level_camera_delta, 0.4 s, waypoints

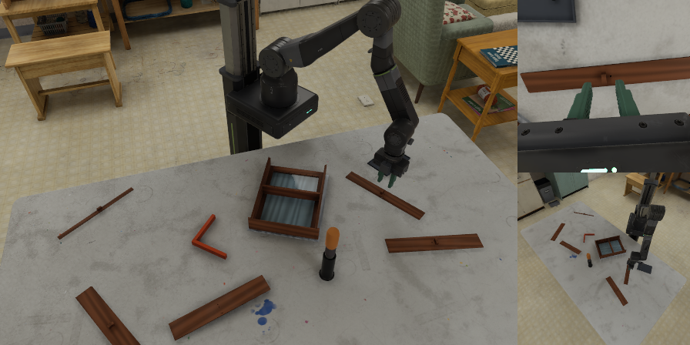R 421 1108 1032, 0 100 0, 72 0 -70, 32. Base. Camera 1172, -2 71 70, 100 3 0

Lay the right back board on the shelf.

R496544497501498500500 B500500500
